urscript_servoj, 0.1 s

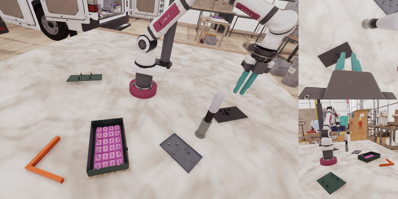R joints -70 34 75 -25 85 47, 156 436 974, -1 -2 -100, -3 -100 2, 15. Camera 697 155 1258, -78 -12 -62, -23 97 10
servoj([-1.2294, 0.5942, 1.3142, -0.4311, 1.4843, 0.8288])
rq_move(208)

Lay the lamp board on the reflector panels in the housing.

servoj([-1.3117, 0.6810, 1.3059, -0.3871, 1.3775, 0.7746])
